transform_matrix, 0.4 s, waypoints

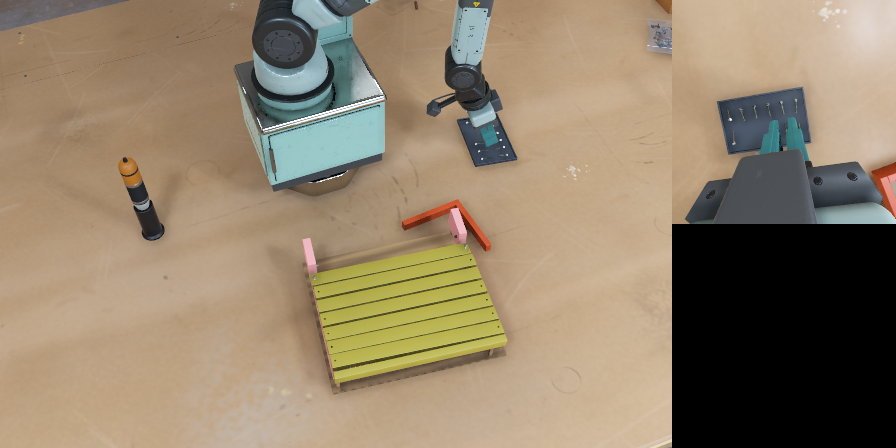R 110 364 50, 6 34 -94, 99 -15 1, 12. Camera 1105 -281 1219, -60 17 -78, 33 94 -5
matrix: 0.139 0.989 0.057 0.110 0.929 -0.150 0.338 0.364 0.343 0.006 -0.939 0.050; gripper: 0.012

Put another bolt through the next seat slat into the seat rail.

matrix: 0.128 0.989 0.067 0.108 0.888 -0.145 0.437 0.352 0.442 0.003 -0.897 0.029
